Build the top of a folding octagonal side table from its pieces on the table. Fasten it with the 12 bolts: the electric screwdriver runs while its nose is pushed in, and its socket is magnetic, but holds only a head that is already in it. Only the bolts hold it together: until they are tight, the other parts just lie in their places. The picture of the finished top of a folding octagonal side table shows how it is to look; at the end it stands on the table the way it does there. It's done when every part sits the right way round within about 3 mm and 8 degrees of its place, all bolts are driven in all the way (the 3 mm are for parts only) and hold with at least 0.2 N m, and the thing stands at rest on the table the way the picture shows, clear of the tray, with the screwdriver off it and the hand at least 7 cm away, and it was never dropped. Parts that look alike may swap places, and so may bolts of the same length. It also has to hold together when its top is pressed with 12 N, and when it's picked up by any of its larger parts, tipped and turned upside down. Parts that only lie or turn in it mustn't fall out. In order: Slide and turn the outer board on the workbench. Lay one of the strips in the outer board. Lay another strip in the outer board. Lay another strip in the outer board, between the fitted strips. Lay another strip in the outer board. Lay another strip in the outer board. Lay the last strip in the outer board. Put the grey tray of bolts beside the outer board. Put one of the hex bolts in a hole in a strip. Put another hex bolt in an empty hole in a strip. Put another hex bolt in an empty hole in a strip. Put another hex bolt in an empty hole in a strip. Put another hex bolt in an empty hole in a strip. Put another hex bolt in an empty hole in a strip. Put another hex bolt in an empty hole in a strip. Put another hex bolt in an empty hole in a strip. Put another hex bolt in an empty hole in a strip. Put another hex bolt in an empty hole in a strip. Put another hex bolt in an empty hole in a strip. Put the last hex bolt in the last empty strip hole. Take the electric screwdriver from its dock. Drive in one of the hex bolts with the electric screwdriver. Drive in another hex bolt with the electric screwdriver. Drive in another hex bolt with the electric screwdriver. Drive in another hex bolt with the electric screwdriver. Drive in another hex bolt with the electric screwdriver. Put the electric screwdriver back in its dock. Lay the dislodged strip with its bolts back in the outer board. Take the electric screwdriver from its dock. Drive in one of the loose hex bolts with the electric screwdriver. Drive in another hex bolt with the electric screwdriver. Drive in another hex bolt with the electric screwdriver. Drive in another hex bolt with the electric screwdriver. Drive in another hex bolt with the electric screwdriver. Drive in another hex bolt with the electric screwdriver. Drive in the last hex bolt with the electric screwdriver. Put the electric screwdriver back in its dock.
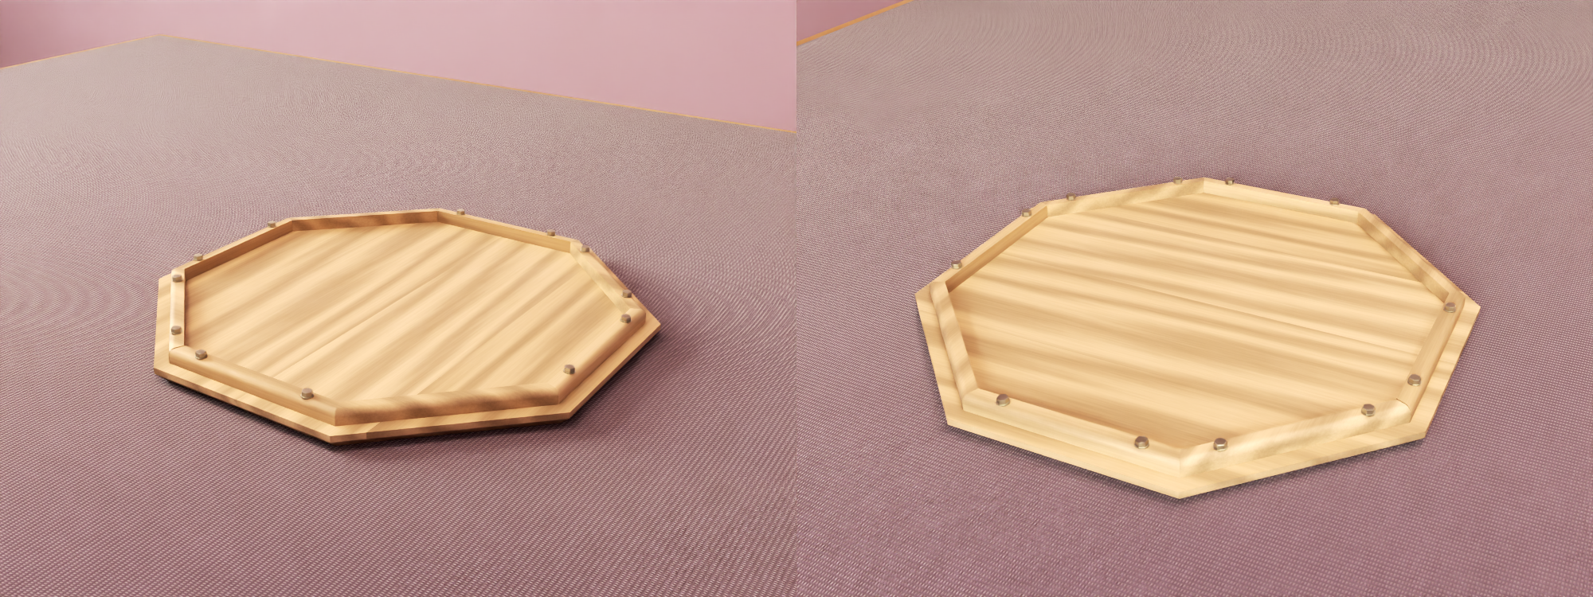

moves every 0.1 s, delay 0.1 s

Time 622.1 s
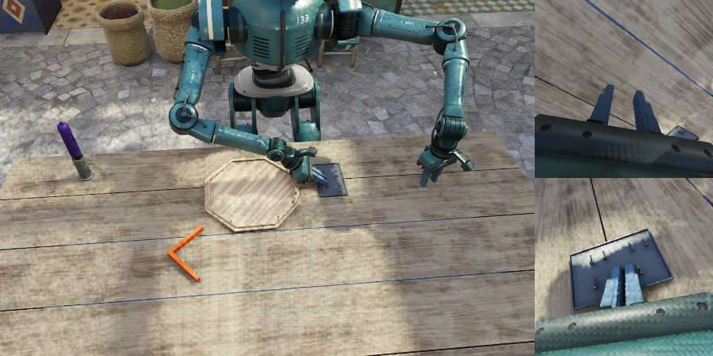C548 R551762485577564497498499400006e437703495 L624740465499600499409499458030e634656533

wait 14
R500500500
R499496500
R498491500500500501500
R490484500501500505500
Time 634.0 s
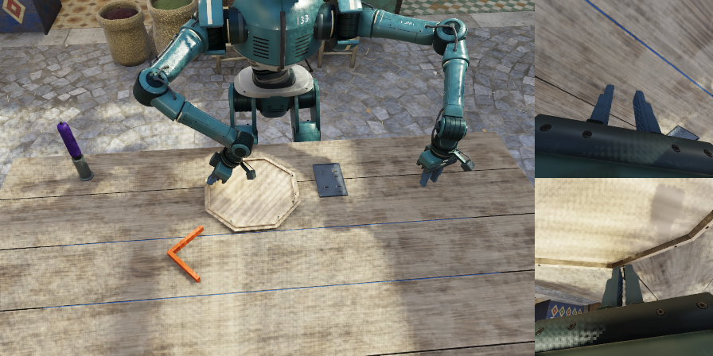C548 R453758479446584509486501401006e420670489 L624740465499600499409499458030e634656533

hold
R499501500
hold
R499501500
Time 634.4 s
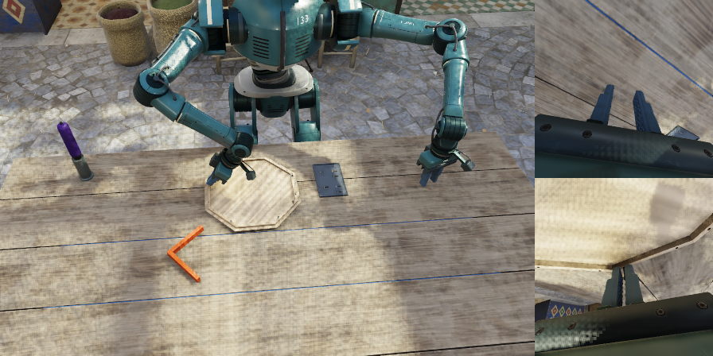C548 R453758479446584508486501401006e420670489 L625740465499600499409499458030e634656533

R500501499
hold
R501500500
R501500501
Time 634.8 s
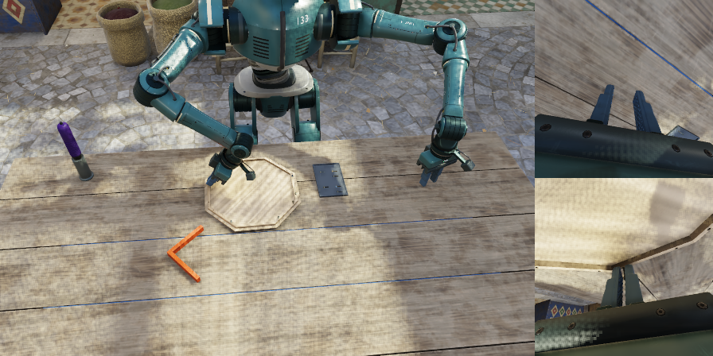C548 R453759479446584509486501401006e420670489 L625740465499600499409499458030e634656533

hold
R499500501
hold
R499501500
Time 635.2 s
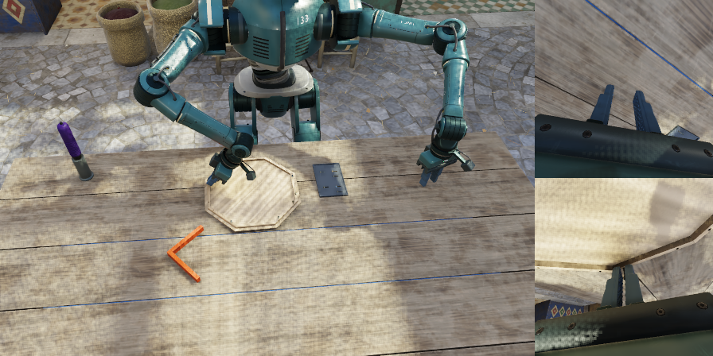C548 R453759479447584508486501401006e420670489 L625740465499600499409499458030e634656533

hold
R500502500
R500502500
R500502500
